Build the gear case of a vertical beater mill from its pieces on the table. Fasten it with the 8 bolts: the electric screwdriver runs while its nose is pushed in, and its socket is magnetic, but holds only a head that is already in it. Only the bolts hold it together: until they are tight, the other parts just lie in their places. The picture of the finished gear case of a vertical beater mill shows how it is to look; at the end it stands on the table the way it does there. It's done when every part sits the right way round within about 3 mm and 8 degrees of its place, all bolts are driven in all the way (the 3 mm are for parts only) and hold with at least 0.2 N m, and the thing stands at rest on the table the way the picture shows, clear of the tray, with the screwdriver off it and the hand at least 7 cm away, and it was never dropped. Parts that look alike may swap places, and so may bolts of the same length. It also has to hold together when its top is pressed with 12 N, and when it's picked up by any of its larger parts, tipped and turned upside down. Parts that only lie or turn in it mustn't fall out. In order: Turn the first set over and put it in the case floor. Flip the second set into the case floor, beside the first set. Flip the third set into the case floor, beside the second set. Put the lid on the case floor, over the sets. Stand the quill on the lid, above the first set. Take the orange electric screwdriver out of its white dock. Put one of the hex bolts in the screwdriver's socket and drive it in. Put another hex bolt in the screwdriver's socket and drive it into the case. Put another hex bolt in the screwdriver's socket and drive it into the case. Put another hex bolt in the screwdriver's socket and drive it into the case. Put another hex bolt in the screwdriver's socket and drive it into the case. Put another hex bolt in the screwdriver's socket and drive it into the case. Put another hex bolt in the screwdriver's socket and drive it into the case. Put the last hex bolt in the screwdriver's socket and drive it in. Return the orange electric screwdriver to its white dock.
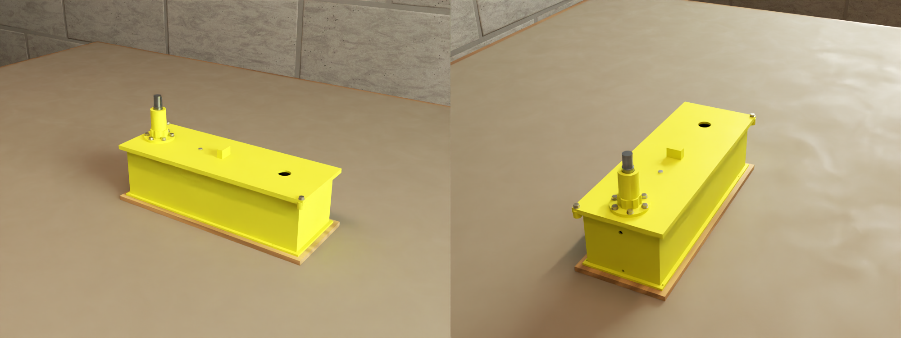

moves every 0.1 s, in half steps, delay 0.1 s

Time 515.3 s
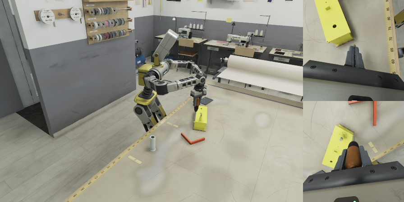C529 R588689581500600500413500452033e520645559 L608716661476575438431531565002e603670764

R501512499 L438486408473482535500
L439490410473482538500
L438492411473484538500
L438494414474486539500
L442498418477490536500
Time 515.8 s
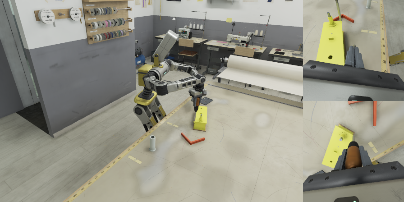C529 R588689581499600500413500452033e520646559 L589711635467543416412517544002e604684751

L447502422478492532500
L457506432482494525500
R501512499 L469508446489496517500
L482504464495498509500
L491502478
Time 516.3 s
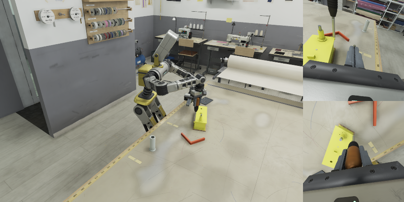C529 R588689581499600500413500452033e520646559 L578712618464522409407501537002e601696740

L497502489
hold
hold
hold
hold
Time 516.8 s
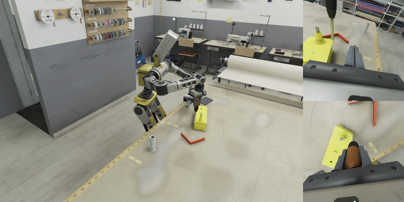C529 R588689581499600500413500452033e520646559 L577712615464521409407501537002e601697737

hold
hold
hold
hold
hold
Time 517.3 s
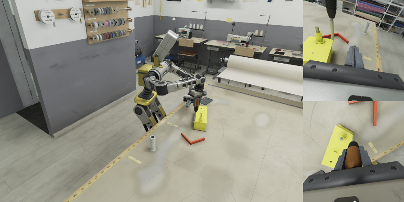C529 R588689581499600500413500451033e520646559 L577712615464521409407501537002e601697737

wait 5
R501508499
R503504500
R503500500
R501492501
R499478501
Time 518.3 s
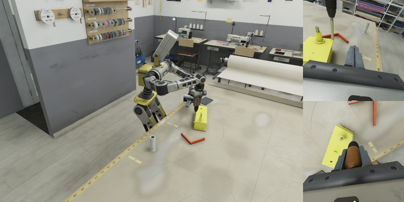C529 R588689581499600500413499452033e521645560 L577712615464521409407501537002e601697737

R499458504
R495442511500500500500
R492438526e507468510
R487442543
R481448564
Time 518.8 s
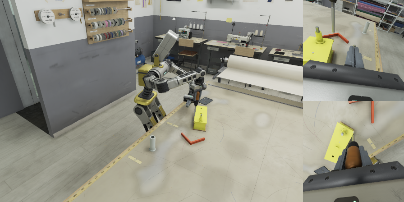C529 R586675586500600500412500452033e521639561 L577712615464521409407501537002e601697737

R477458577
R477466583
R474476580
R475486573
R481494559e510482512
